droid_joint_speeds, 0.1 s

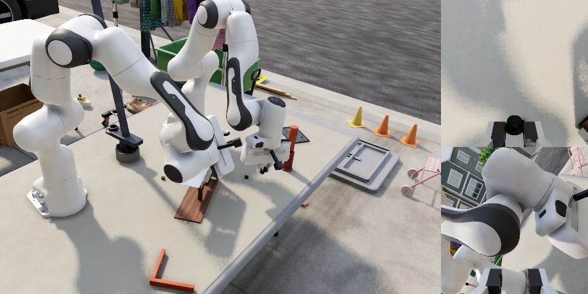R joints 13 11 12 135 110 74 -89, 490 24 281, 0 100 0, 50 0 -87, 22. L joints 12 20 6 135 14 23 -25, 553 192 92, 1 -14 -99, -50 -86 12, 15. Camera 1164 -1007 1012, -48 70 -53, 80 59 6

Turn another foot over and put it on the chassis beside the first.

[0.00, 0.00, 0.00, 0.00, 0.00, 0.00, 0.00, 0.72, -0.45, -0.42, 0.48, 0.12, 1.06, 0.30, -0.85, 0.99]
